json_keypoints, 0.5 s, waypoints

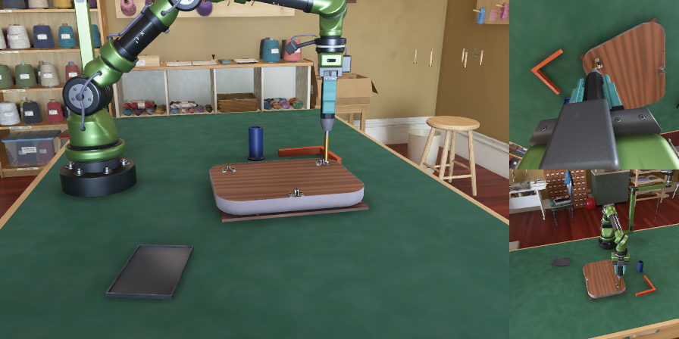R 536 -64 176, 0 0 -100, -25 -97 0, 32. Camera 200 -1078 375, 15 94 -32, 99 -16 -1
{"arm": {"points": [535.3, -64.3, 296.3, 542.1, -38.8, 176.3, 529.3, -89.5, 176.2]}}

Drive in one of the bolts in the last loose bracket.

{"arm": {"points": [532.8, -65.1, 295.8, 535.9, -54.9, 175.8, 530.8, -75.3, 175.8]}}
